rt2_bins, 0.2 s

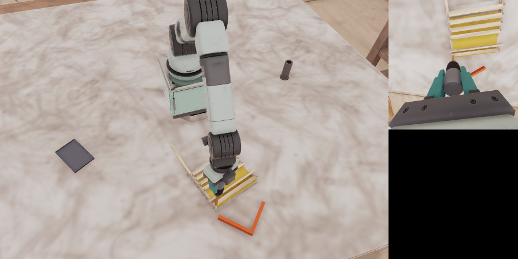R 516 -77 192, 0 1 -100, -36 93 1, 36. Camera 901 -280 1010, -59 19 -78, 30 95 0

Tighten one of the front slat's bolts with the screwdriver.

0 127 129 131 128 128 128 254
